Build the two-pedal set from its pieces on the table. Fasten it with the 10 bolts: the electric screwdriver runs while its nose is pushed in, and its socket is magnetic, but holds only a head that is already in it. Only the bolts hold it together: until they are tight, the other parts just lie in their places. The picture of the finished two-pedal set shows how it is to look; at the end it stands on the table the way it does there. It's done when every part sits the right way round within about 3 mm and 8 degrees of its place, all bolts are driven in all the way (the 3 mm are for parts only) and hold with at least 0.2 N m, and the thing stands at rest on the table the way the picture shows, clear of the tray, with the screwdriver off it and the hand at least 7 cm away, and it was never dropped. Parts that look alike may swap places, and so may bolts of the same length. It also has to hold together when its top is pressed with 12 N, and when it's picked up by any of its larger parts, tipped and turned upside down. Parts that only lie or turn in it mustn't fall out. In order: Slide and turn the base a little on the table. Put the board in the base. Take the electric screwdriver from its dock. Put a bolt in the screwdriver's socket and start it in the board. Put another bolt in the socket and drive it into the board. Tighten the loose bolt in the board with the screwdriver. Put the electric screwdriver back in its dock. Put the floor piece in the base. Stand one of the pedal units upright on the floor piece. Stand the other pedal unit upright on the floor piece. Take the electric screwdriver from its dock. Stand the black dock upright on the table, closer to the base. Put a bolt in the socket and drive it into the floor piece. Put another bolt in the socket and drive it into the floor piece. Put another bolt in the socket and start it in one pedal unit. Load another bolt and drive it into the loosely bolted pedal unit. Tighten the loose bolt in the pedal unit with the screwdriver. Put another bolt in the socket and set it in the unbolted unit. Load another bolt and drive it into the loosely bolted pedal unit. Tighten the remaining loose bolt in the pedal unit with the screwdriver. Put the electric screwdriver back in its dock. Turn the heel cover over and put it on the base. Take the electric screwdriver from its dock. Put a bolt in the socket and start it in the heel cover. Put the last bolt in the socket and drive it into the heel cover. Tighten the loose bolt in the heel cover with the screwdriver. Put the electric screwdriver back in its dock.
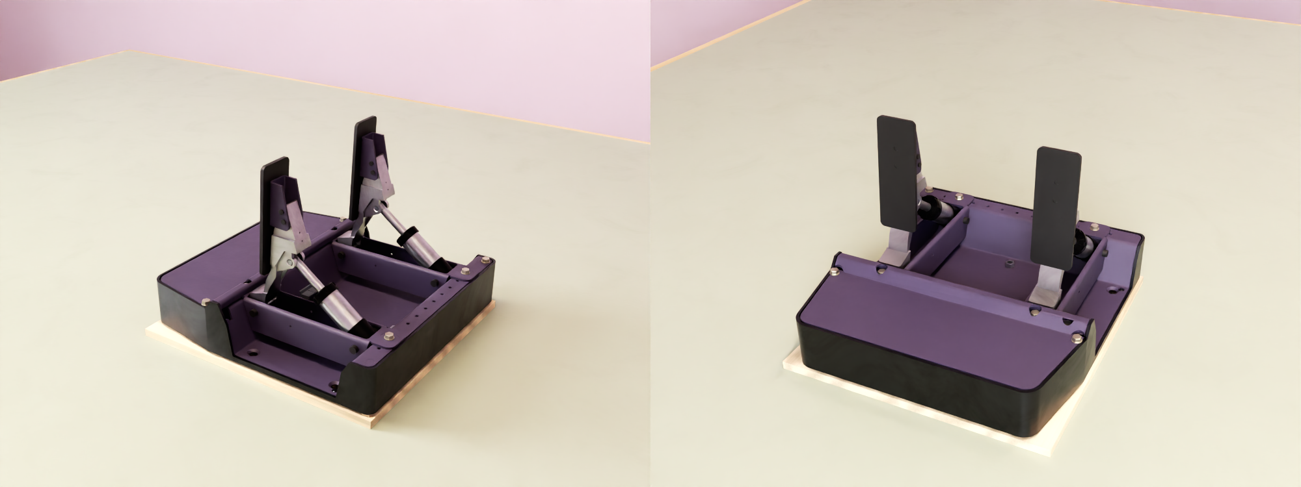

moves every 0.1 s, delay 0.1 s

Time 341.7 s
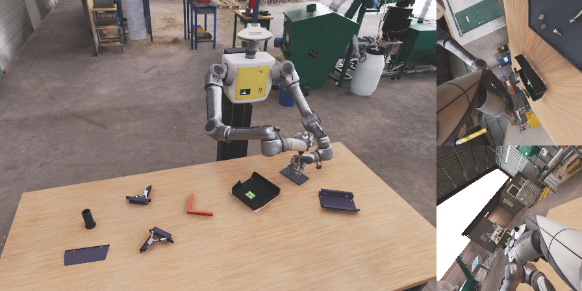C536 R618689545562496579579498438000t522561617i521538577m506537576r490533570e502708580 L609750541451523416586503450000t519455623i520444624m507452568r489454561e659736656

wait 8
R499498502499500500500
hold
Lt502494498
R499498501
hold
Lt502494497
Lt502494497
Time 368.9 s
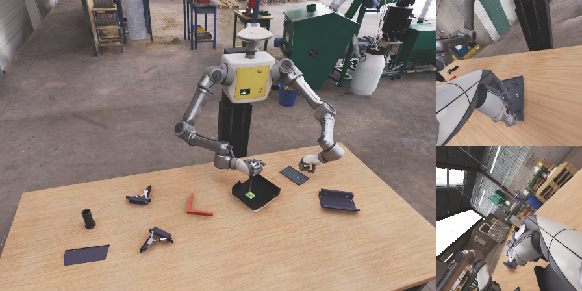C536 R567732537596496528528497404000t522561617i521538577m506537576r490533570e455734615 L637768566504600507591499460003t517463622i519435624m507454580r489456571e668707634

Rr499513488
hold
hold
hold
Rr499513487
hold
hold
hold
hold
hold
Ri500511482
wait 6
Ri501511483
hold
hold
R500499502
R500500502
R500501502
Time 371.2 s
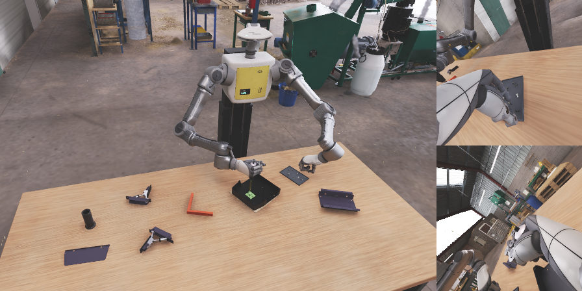C536 R567733537596496528528497404000t522561617i521538577m506537576r490533570e455735615 L637768566504600507591499460003t517463622i519435624m507454580r489456571e668707634

R500501501
hold
hold
hold
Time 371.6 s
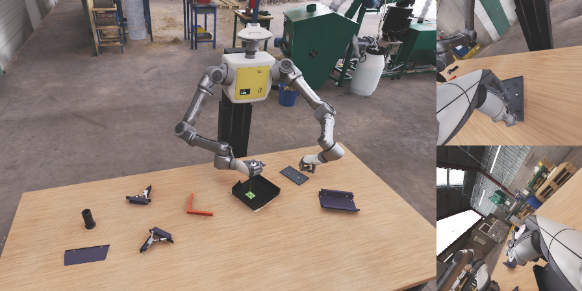C536 R567733538596497528528497404000t522561617i521538577m506537576r490533570e455735615 L637768567504600507591499460003t517463622i519435624m507454580r489456571e668707634

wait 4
Ri502511482r499512486
hold
hold
hold
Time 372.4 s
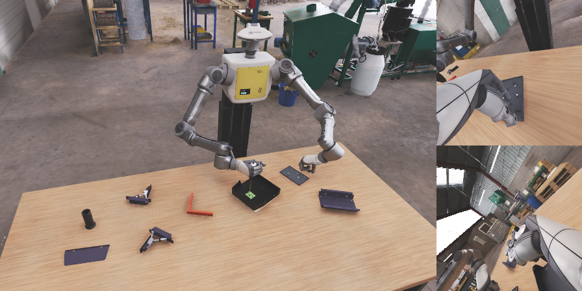C536 R567733538596497528528497404000t522561617i521538577m506537576r490533570e455735615 L637768566504600507591499460003t517463622i519435624m507454580r489456571e668707634

hold
hold
Ri501511483
Rr499513487
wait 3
Rm499511486
hold
hold
R500499501
R500498500
R500496500
hold
Ri501511482m500511485
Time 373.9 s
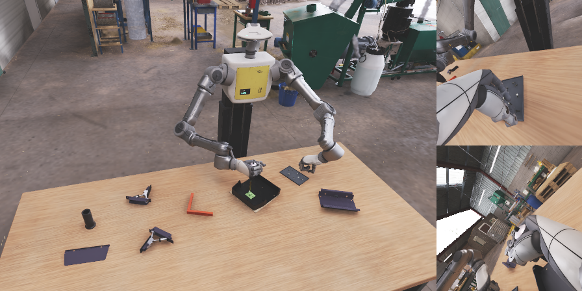C536 R567733537596497528528497404000t522561617i521538577m505537576r490533570e455735615 L637768566504600507591499460003t517463622i519435624m507454580r489456571e668707634

L500499502
hold
hold
R500500501
R500501501
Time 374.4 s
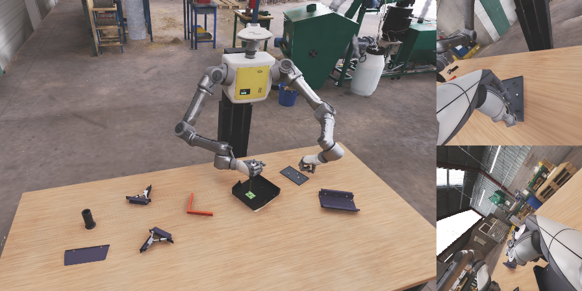C536 R567733537596496528528497404000t522561617i521538577m506537576r490533570e456735615 L637768566504600507591499460003t517463622i519435624m507454580r489456571e668707634

R500501501m501511485
R500500501
hold
hold
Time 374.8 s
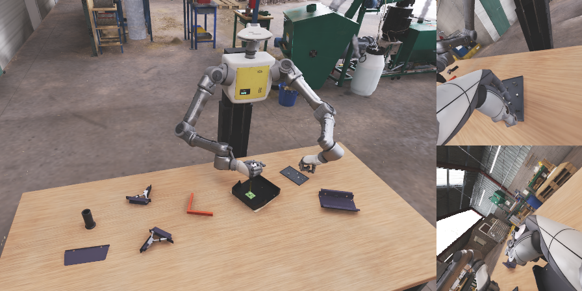C536 R567734537596496528528497404000t522561617i521538577m506537576r490533570e456736616 L637768566504600507591499460003t517463622i519435624m507454580r489456571e668707634

hold
hold
Ri500511483
hold
hold
Rm500511485
R500499502
R499499502
hold
Ri501511482
R500499501
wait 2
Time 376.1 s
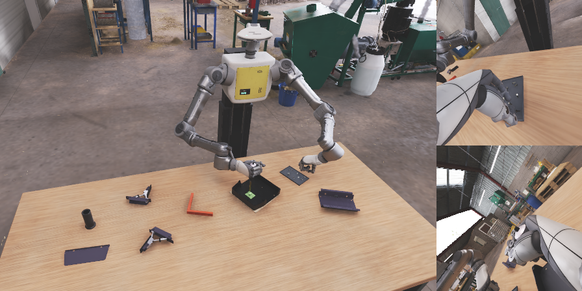C536 R567734537596496528528497404000t522561617i521538577m506537576r490533570e456736616 L637768566504600507591499460003t517463622i519435624m507454580r489456571e668707634

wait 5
R500499501
hold
R500500501
R500500501e502499497
Ri502511483
hold
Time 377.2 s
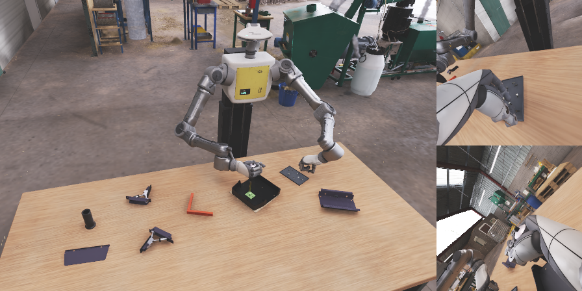C536 R567734537596496528528497404000t522561617i521538577m506537576r490533570e456736616 L637768566504600507591499460003t517463622i519435624m507454580r489456571e668707634

hold
hold
hold
hold
Rm499511485
Ri501511483
hold
hold
hold
hold
Rm500511485
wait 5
Rm501511485
hold
R500499502
R501500502
R501502502
R501503502
R500504501
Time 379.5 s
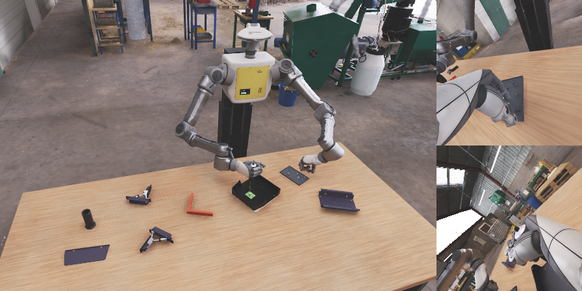C536 R567735538596497529528496404000t522561617i521538577m506537576r490533570e456736616 L637768567504600507591499460003t517463622i519435624m507454580r489456571e668707634

R500504501
Ri500511482
Rm500511485
hold
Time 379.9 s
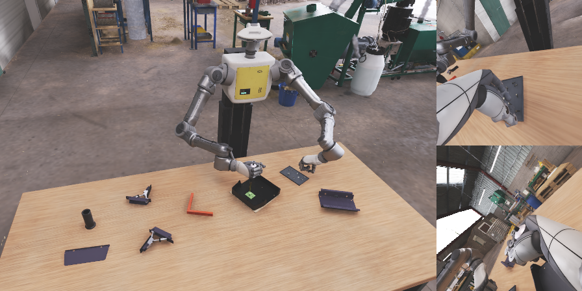C536 R567736538596498529528496404000t522561617i521538577m506537576r490533570e457736616 L637768567504600507591499460003t517463622i519435624m507454580r489456571e668707634

hold
hold
hold
R499501501m499511485
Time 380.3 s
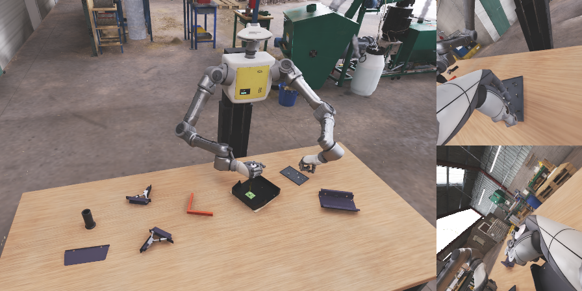C536 R567736538596498529528497404000t522561617i521538577m506537576r490533570e457736616 L637768567504600507591499460003t517463622i519435624m507454580r489456571e668707634

R499498501
R499496500
R499497500i501511483
hold
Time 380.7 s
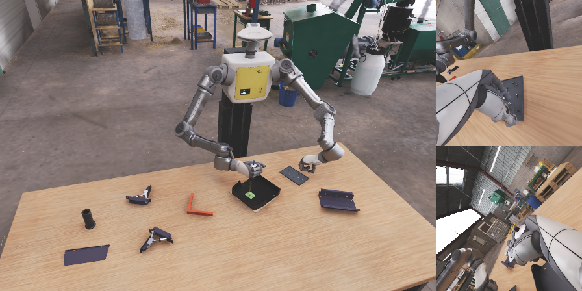C536 R567735537596498529529497404000t522561617i521538577m505537576r490533570e456736615 L637768566504600507591499460003t517463622i519435624m507454580r489456571e668707634

hold
Rr499513488
Rm500511485
hold
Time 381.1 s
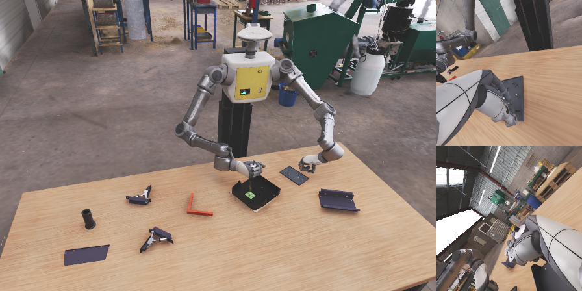C536 R567735537596497528528497404000t522561617i521538577m505537576r490533570e456736616 L637768566504600507591499460003t517463622i519435624m507454580r489456571e668707634

hold
Rr499513487
hold
Rm501511485
R500500501
R499499502500498500500
R499498503500495500500
R499497504500494500500i502510482
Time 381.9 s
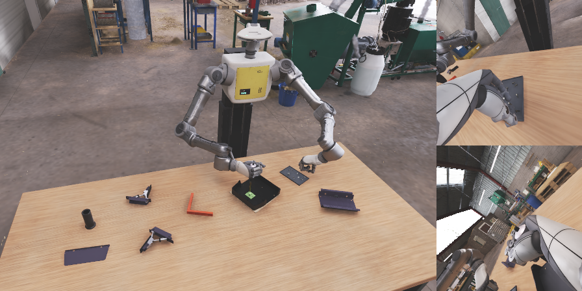C536 R567735537596497529529497404000t522561617i521538577m506537576r490533570e457736616 L637768567504600507591499460003t517463622i519435624m507454580r489456571e668707634

R499496503500494500500
R500496502500499501500
R501496499500505501500
R502496499499508501500
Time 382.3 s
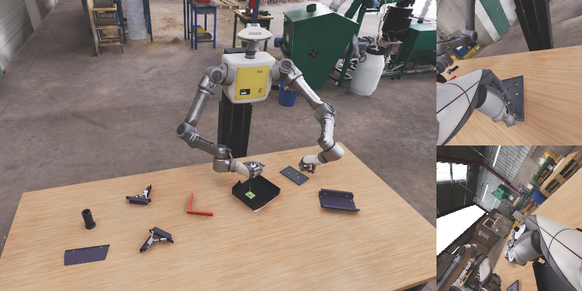C536 R566735538593496535535497406000t522561617i522538577m506537576r490533570e458737615 L637768566504600507591499460003t517463622i519435624m507454580r489456571e668707634

R502498499499508501500m500511485e494495498
R500498500500503501500
R499498502500496501500i501511483
R499497503500494500500
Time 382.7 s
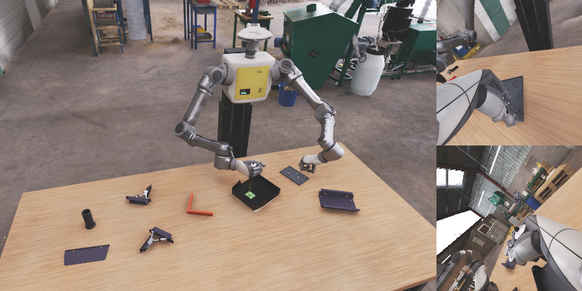C536 R567734537596497528528497404000t522561617i522538577m506537576r490533570e456735615 L637768567504600507591499460003t517463622i519435624m507454580r489456571e668707634

R500497503
R500495502499501501500
R500493500499503501500m499511486
R500490499499503501500
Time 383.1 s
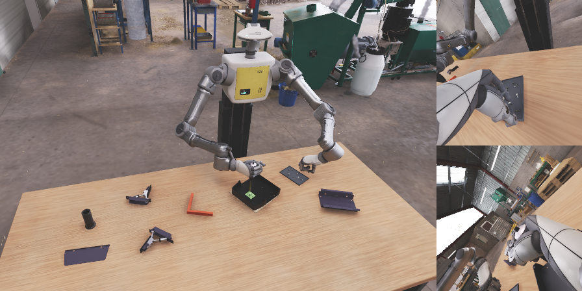C536 R567733538595497531531497405000t522561617i521538577m506537576r490533570e456736615 L637768566504600507591499460003t517463622i519435624m507454580r489456571e668707634

R500488500
R500490501
hold
hold
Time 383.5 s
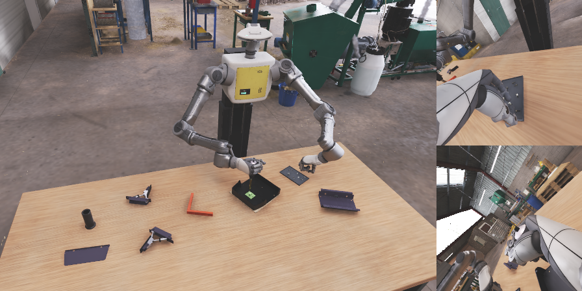C536 R567730537596497529529497404000t522561617i521538577m506537576r490533570e454733614 L637768566504600507591499460003t517463622i519435624m507454580r489456571e668707634

R501499501500500500500
Rm500511485
Ri501511482
hold
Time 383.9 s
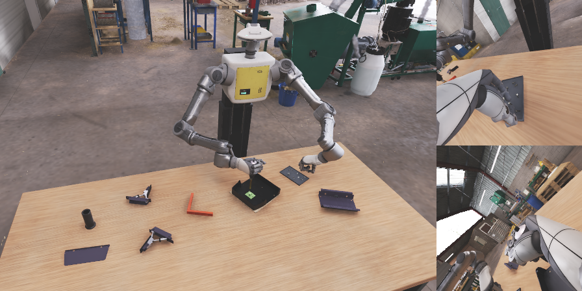C536 R567730537596496529529497404000t522561617i521538577m506537576r490533570e454733614 L637768566504600507591499460003t517463622i519435624m507454580r489456571e668707634

hold
hold
hold
hold
Rm501511486
hold
hold
hold
hold
hold
Rr498513487
hold
Rm500511485
hold
Rr499513487
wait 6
Rm499511486
hold
hold
hold
hold
Rm500511486
hold
hold
hold
Rr500513488
hold
Rm501511486
hold
hold
hold
Rr499513488
hold
Rm500511486
L500500501
L500505501
Rr498513487 L500511502
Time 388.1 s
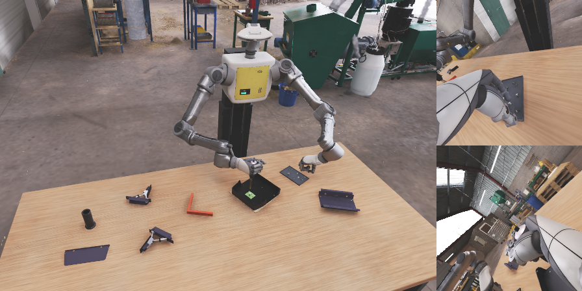C536 R567730537596496529529497404000t522561617i521538577m506537576r491533570e454733614 L637768566504600507591499460003t517463622i519435624m507454580r489456571e668707634

L500518502500499500500
L500521501
L500516501
L500509502
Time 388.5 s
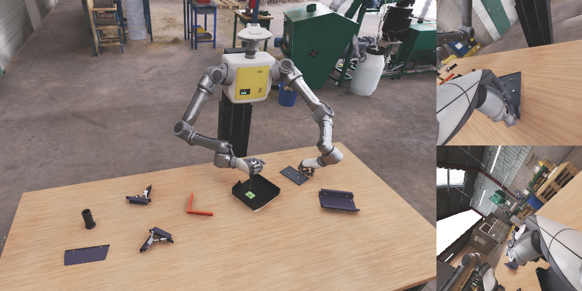C536 R567730537596496529529497404000t522561617i521538577m506537576r490533570e454733614 L637775566504600508592500461003t517463622i519435624m507454580r489456571e665709634

L500504502
Rm499511486
hold
hold
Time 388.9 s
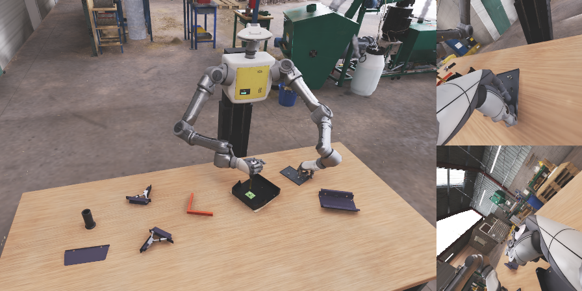C536 R567730537596496529529497404000t522561617i521538577m505537576r490533570e454733614 L637778566504600507592499460003t517463622i519435624m507454580r489456571e664711634

hold
Rr499513488
hold
Rm500511486 L500499501500499501500
L500501501
L500503501
L500503501
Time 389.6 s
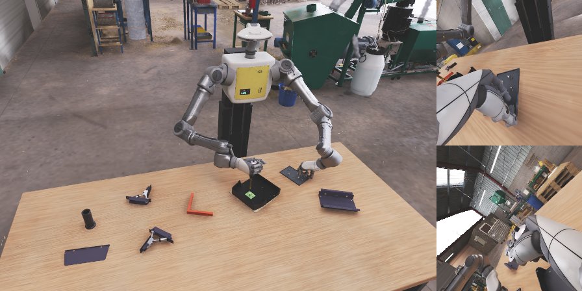C536 R567730537596496529529497404000t522561617i521538577m506537576r490533570e454733614 L637779566503600508592500461003t517463622i519435624m507454580r489456571e664711634

L500502501
Rm501511485 Lt500500501
L500500502
hold
Ri501511483r500513488
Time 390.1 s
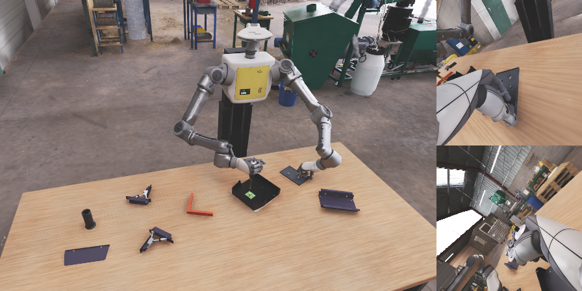C536 R567730537596496529529497404000t522561617i521538577m506537576r490533570e454733614 L637780566503600508592500461002t518462622i519435624m507454580r489456571e663711634

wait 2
Lt500501500
hold
Rr499513487
Rm500511486 L500499502t500498500i500503500
Li500503499r500500499
Lt500495499i501505498m500500497r500500497
Lt500493498i501507497m500500496r500500497
L500498501t500493498r500500497
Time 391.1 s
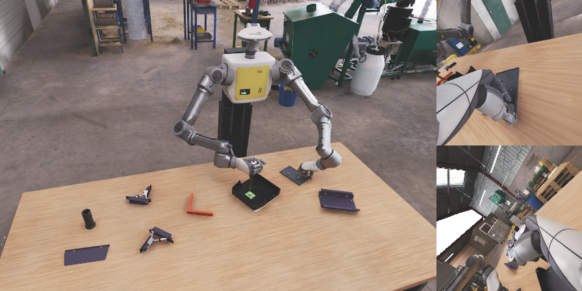C536 R567730537596496529529497404000t522561617i521538577m506537576r491533570e454733614 L637780566503600508592500461000t518459621i519439622m507454578r489456569e663711634

Rr498513488 Lt499503501i499498502m500500502r500500503
L500499501
Rm499511485 Lr500500503
Lm499499502
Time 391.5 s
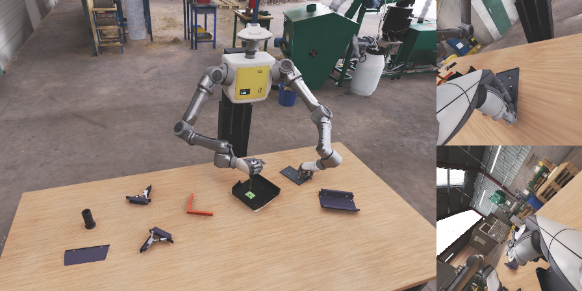C536 R567730537596496529529497404000t522561617i521538577m506537576r490533570e454733614 L637780566503600508592500461000t518460622i519439624m507454578r489456571e663711634

hold
Li500501500
Lt500497499i501504498m500499500r500500499
Lt500494498i501507497m500500497r500500497
Rr499513487 Lt500493498i501507497m500500496r500500497
Rm500511486 Lt500496499r500500497
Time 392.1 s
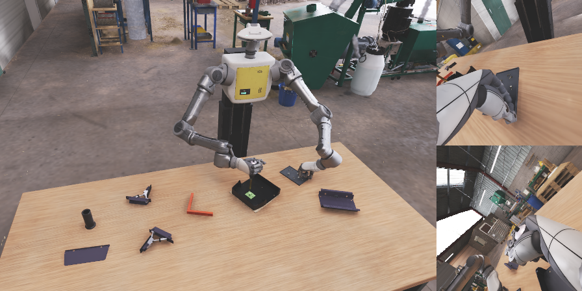C536 R567730537596496529529497404000t522561617i521538577m505537576r490533570e454733614 L637780566503600508592500461000t519457621i520443622m507453577r489456569e663711634

Lt500495498i501504498m500500497r500500497
Lt500495498m500500497r500500497
Lt500495498i501505498m500500497r500500497
Ri501510482m501511486 L500500502m500500497r500499497
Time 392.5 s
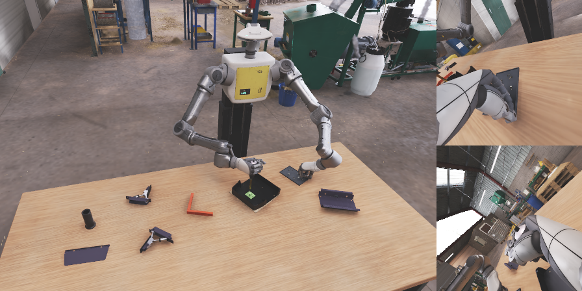C536 R567730537596496529529497404000t522561617i521538577m506537576r490533570e454733614 L637780566503600508592500461000t519457621i520443622m507453573r489456566e663711634

Lt500495499m500500497r500499497
Lt500495499m500500497r500499497
Lm500499497
Lt500494498r500499498
